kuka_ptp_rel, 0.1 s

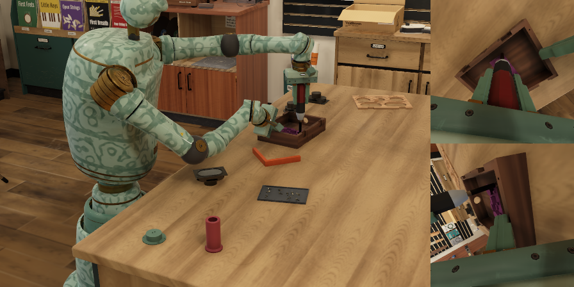R joints 57 -5 -57 75 51 -56 -77, 576 193 64, 42 72 -56, -28 -48 -83, 0. L joints 101 27 -82 55 123 -117 -12, 659 249 154, 0 1 -100, -98 -19 0, 31. Torso joints 226. Base. Camera 631 -1896 855, -13 92 -38, 99 12 -3

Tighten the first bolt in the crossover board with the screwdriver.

R: PTP_REL {A1 -0.02, A2 0.03, A3 0.00, A4 0.06, A5 -0.01, A6 -0.02, A7 0.03}
L: PTP_REL {A1 0.42, A2 -0.18, A3 0.03, A4 -0.28, A5 0.44, A6 -0.55, A7 0.22}
L: GRIP(18.0)
